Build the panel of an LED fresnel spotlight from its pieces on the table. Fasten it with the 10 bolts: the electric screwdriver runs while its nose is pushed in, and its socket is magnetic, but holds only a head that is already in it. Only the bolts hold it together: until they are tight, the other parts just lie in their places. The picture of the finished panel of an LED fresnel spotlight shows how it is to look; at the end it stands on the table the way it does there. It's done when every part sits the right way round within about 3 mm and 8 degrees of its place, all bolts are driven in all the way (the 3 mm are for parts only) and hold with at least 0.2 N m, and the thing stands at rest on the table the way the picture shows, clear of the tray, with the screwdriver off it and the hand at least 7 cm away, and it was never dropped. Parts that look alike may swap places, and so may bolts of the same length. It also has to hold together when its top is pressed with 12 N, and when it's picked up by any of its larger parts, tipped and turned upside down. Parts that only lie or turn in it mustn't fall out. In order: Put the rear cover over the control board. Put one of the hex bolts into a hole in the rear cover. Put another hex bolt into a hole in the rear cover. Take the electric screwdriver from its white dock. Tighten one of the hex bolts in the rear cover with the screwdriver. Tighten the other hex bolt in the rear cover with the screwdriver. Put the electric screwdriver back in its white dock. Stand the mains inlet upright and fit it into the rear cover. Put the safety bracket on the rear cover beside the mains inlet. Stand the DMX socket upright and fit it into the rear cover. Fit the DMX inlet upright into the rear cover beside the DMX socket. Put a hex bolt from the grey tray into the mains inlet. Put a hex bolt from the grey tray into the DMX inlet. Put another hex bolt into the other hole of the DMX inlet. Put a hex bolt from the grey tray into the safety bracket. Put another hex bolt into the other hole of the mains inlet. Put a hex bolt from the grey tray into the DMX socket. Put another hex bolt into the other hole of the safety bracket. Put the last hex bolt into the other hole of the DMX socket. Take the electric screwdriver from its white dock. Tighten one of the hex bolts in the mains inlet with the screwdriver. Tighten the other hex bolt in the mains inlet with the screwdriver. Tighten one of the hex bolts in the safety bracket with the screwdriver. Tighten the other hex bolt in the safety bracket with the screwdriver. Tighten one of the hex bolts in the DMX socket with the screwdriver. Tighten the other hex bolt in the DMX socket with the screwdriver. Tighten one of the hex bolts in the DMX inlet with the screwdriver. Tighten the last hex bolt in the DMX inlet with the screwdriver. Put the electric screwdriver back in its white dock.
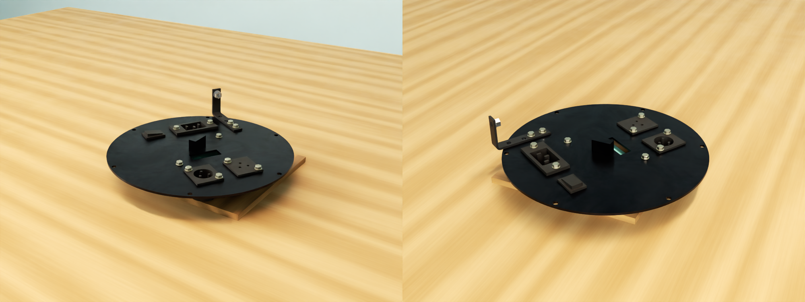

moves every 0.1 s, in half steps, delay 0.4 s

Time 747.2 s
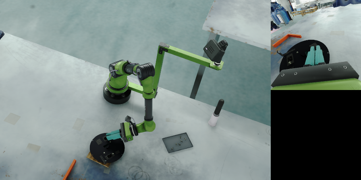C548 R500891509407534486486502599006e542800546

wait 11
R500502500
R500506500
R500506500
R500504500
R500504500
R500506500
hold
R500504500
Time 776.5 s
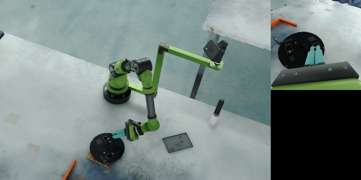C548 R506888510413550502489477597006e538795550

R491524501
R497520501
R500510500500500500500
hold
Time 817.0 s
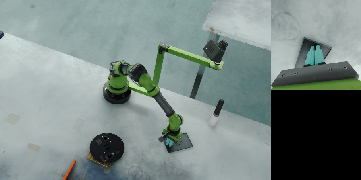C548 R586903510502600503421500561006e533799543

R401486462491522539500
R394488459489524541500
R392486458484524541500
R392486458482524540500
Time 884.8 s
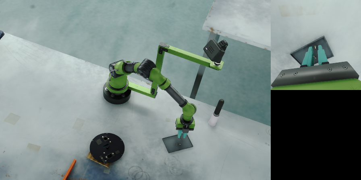C548 R602899522500600497600500501018e543798550

R498506499500504500500
R500508500500504500500
R500510500
R500510500
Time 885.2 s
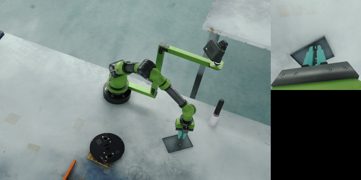C548 R602900522500600497600500499009e543799549

R499510502
R499510502
hold
R501502498498500499497
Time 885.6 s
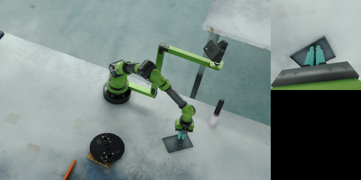C548 R602902522500600497600500497009e544799549

hold
hold
R501502498500500500505
R500502500500500500505
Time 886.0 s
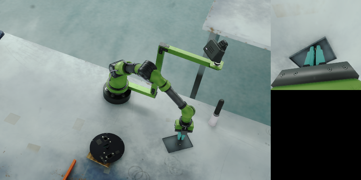C548 R602904522500600497600500497009e544800549

hold
hold
R500502500
hold
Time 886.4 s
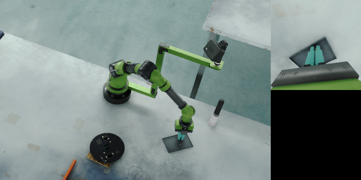C548 R602904522500600497600500497006e544800549

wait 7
Re522490528
hold
hold
hold
hold
hold
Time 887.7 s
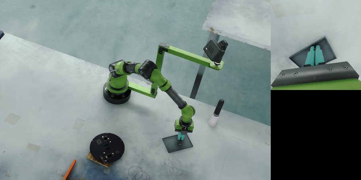C548 R602904522500600497600500497006e546799551

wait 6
R501500498
R506498490
R511496483500502500500e499512487
R509498486
R506502490500500500514
R504502495500500500509e497508490
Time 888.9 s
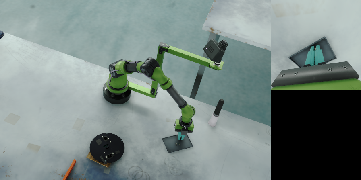C548 R602903522500600497600500497006e547799552

hold
hold
hold
hold
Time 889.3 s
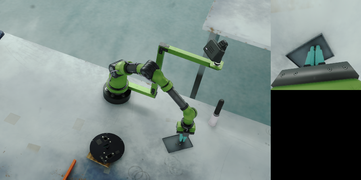C548 R604903519500600497600500496006e547801550

R499500502
R501498509
R501498515e494496500
R502498518
R499498513
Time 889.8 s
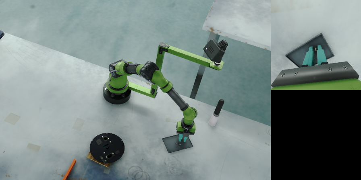C548 R604903519500600497600500496015e547801549

R501498509
hold
hold
hold
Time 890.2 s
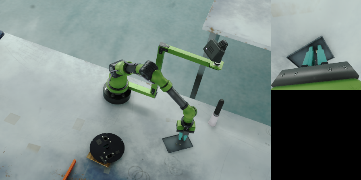C548 R604903522500600497600500496015e546801549

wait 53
R500500500500500500495
R500502500500498500500
R500502500500496500500
R500504500500496500504
R500504500500496500500
hold
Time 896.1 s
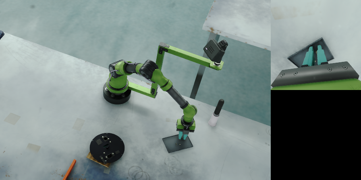C548 R604903523500600497600500496015e546800550

R499502502500498500497
hold
hold
R500502500
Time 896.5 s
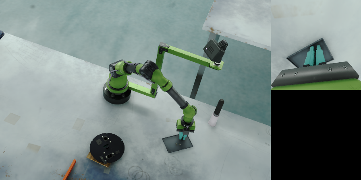C548 R604904523500600497600500499009e546800549

R500502500500500500497
hold
hold
R500502500500500500505e506498507
hold
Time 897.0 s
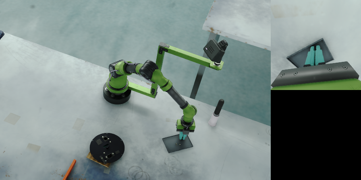C548 R604904523500600497600500500006e546800549

hold
hold
hold
hold
hold
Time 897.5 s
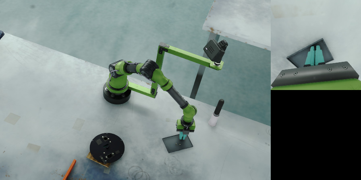C548 R604904523500600497600500500006e547800550

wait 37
R500496500
R500484500e490494498
R493472497501498503500
R468472488501488509500
R443478480502476518500
R416484472501464526500e476490495
R401490468502458533500
R395492466504456534500
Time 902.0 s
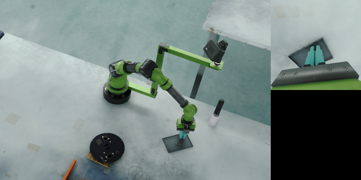C548 R604901523500600497600500500006e545799550

R394490468506456534500
R393490472510456536500
R392490474512458537500
R393490476514460535500
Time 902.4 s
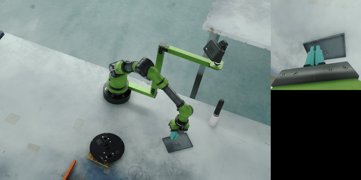C548 R590897518486599496597514521006e540796550

R393488478518460537500
R389488481520462538500
R391488484522462538500
R394490487524464537500
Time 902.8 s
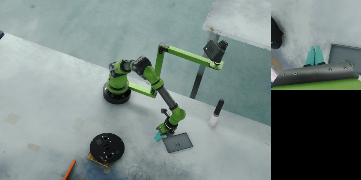C548 R567895512463593493578535551006e536794550

R395490488526466538500
R394488487530468539500
R395486490532470538500
R394484491534472539500
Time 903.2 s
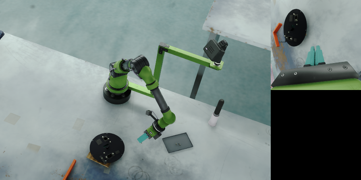C548 R540892507440579491545543578006e534793550

R396484492534474539500
R401484496535476537500
R413488499532480534500
R438502500523486524500
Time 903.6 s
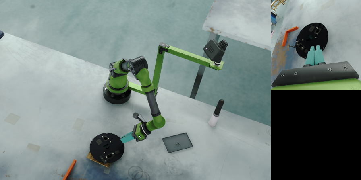C548 R518890504422562489513532594006e532793549

R464514499513492516500
R485524501506496507500
R497524501
hold
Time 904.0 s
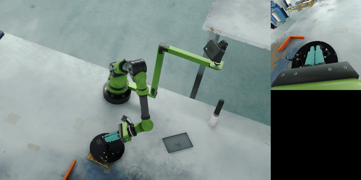C548 R496887503410542488490507599006e532795546

R502504501
hold
hold
hold
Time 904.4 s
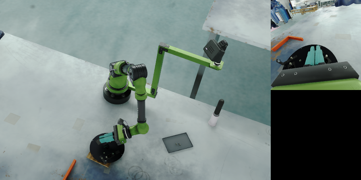C548 R491890503408536487486500599006e533800543

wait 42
R501500498502500501500
hold
hold
hold
hold
hold
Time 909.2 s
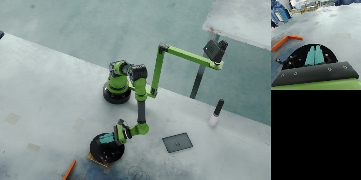C548 R492891503408537487486500599006e533800543

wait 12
R500504500
R500506500
R500506500
R500506500
R500506500
R500506500
hold
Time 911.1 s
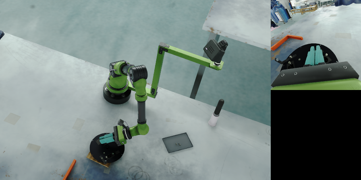C548 R492892503408536487486499599006e533800542

R500504500
hold
hold
hold
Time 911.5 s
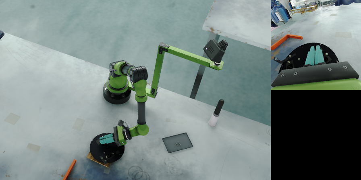C548 R492893503408536487486499599006e534801541

hold
Re519502507
hold
hold
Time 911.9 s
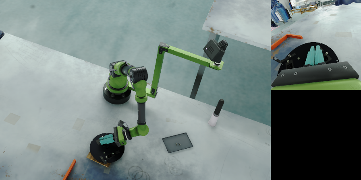C548 R492893503408537487486499599006e534802541

hold
hold
hold
hold
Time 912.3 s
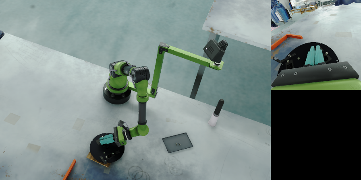C548 R492893503408536487486499599006e536802542

hold
hold
hold
hold
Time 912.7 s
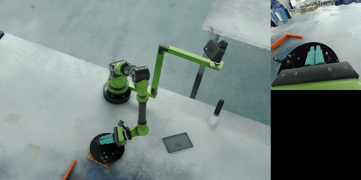C548 R492893503408537487486499599006e536802542

R498500499500500500514
R498500499500500500506
hold
R500500500
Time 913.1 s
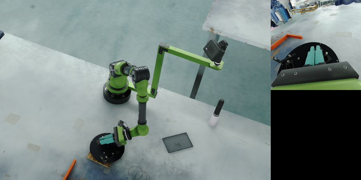C548 R492893503408537487486499599006e536802542

hold
hold
hold
hold
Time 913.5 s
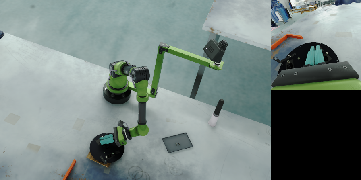C548 R492893503408537487486499599007e536802542

hold
hold
hold
hold
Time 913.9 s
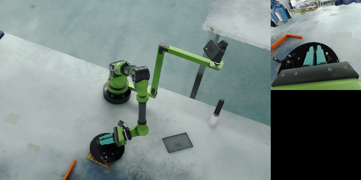C548 R492893503408537487486499599012e536802542

hold
hold
hold
hold
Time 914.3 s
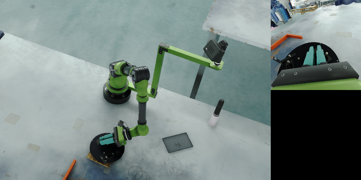C548 R492893503408537487486499599012e536802542

hold
hold
hold
hold
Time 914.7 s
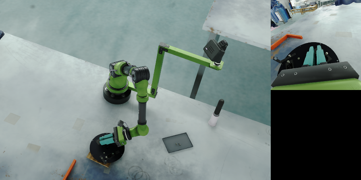C548 R492893503408537487486499599012e536802542

hold
hold
hold
hold
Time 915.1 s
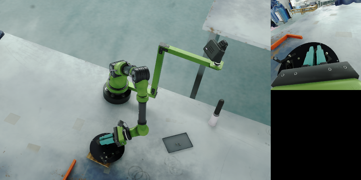C548 R492893503408537487486499599012e536802542

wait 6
R500496500
R500484500
R506470500503500499500
R525466497515494495500
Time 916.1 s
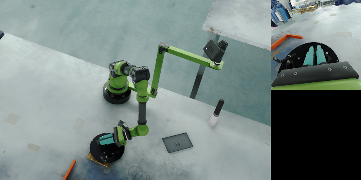C548 R492893503408537487486499599012e536802542

R547468495528486489504
R571472493541480483500
R586474494549478478500
R592480495552474477500
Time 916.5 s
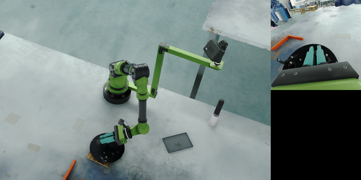C548 R492890503408537487486499599012e536799544

R594486495550468476500
R596494496548466476500
R597500499548464476500
R598502501546462475500
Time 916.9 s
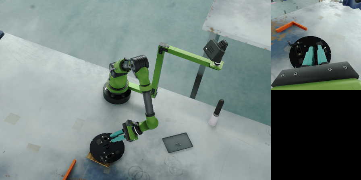C548 R506884502415551488471475592016e534792551

R598504501542458473500
R598506501538456474500
R597506503536456473500
R599506506535454475500
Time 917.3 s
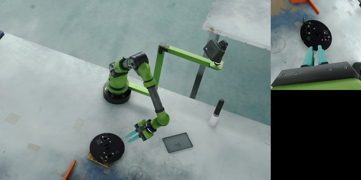C548 R530882501431572491441451564016e533790553

R600506508532452474504
R601508511528450472500
R599512510526448471500
R601518511522448470500
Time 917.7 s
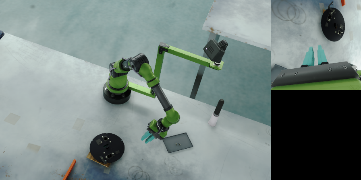C548 R548883502447584493419451531016e534792552

R603524512520448469500
R602532513516446470500
R599540515513448471500
R585542513510456474503e504546463
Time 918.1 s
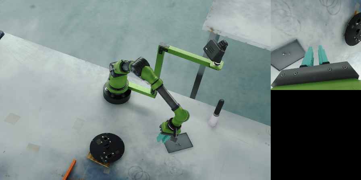C548 R573885504469595497406469483020e535795548

R564540512508466479500e487556450
R535536505502480488500
R513530501500494494494
R502518501e497512490
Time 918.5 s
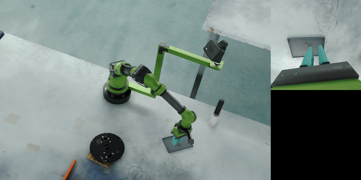C548 R592891507488599500414490450020e538802543

hold
hold
R500500500
hold
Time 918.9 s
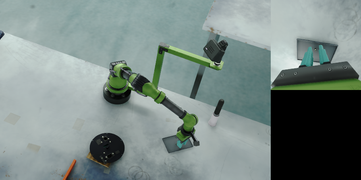C548 R601899508498600503423500436023e537811536

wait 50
R500500500500500500495
R500502500
R502504501500504500500
R502506501
R502506501500506500500
R502506501500506500500
R502506501502506501500
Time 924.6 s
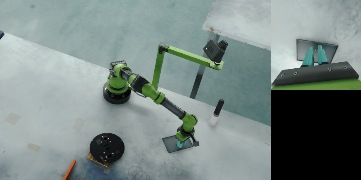C548 R601900508498600503423500436017e536811535

R502506501
R502508501499502502500
R500510500499502502503
R500512500
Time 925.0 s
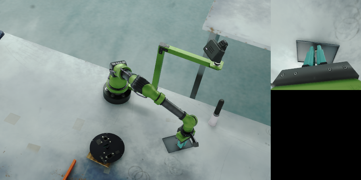C548 R601901508498600503420500440012e537812535

R500510500
R500504500498500499495
hold
hold
